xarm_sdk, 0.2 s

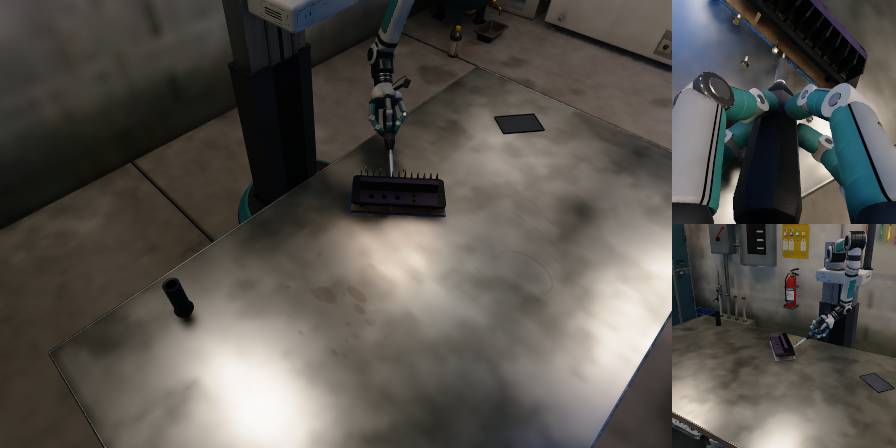R 442 9 97, 62 -56 -54, -76 -58 -27, 26, tips 0 -22 143, 15 -5 143, 4 17 142, -19 15 144, -25 -11 145. Base. Camera 1103 -917 973, -45 47 -76, 73 69 -1
arm.set_servo_cartesian([442.5, 9.2, 96.7, -153.4, -52.6, -74.3])
arm.set_gripper_position(140)
arm.move_thumb(0.0, -21.8, 142.9)
arm.move_index(14.6, -5.3, 143.2)
arm.move_middle(4.5, 16.7, 142.0)
arm.move_ring(-18.7, 15.0, 144.4)
arm.move_little(-24.7, -11.2, 144.7)
base.move(0.0, 0.0, 0.0)

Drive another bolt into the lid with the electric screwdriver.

arm.set_servo_cartesian([443.3, 7.3, 98.5, -153.0, -52.9, -74.8])
arm.set_gripper_position(58)
arm.move_thumb(-3.0, 2.1, 126.5)
arm.move_index(-12.4, 3.6, 122.2)
arm.move_middle(-5.5, -8.4, 123.0)
arm.move_ring(2.2, -18.1, 115.3)
arm.move_little(12.3, 6.7, 113.7)
